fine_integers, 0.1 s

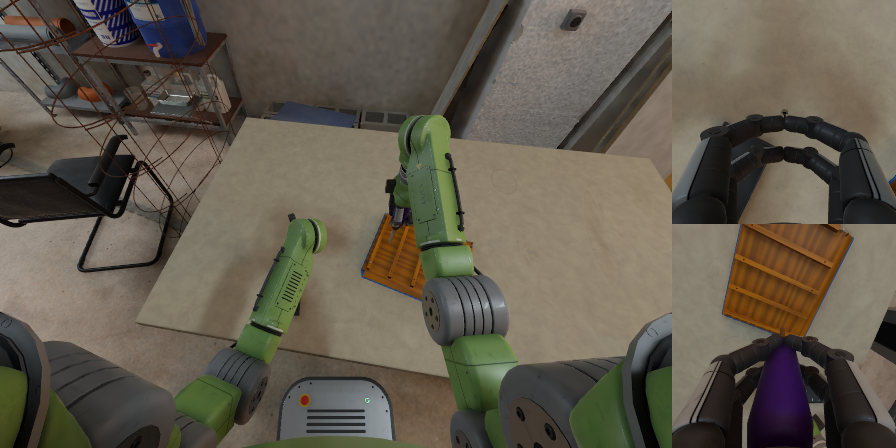R 526 -167 1001, -1 -1 -100, -100 1 1, 1, tips 20 -9 144, 18 8 145, -18 13 145, -18 -17 146. L 522 107 828, 36 17 -92, 42 -91 0, 0, tips 18 6 131, 18 -6 130, -18 -6 129, -18 6 129. Base. Head 0 56. Camera 105 -1 1597, 56 0 -83, 0 -100 0
52623,-16718,100092,22032,-22156,-44,72,2013,-871,14408,1842,801,14490,-1842,1261,14544,-1842,-1743,14600,52235,10749,82801,-29254,-6405,-6029,0,1846,603,13066,1842,-586,13044,-1842,-613,12924,-1842,619,12928,0,0,0,0,9773

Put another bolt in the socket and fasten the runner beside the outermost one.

52583,-16697,100233,22035,-22160,-42,33,1840,408,13698,1842,-1515,13168,-1842,-1234,13231,-1842,1006,13293,51709,9930,82511,-29703,-6424,-4665,0,1846,266,12844,1842,-136,12758,-1842,-285,12764,-1842,287,12767,-15,-11,-1,1,9778
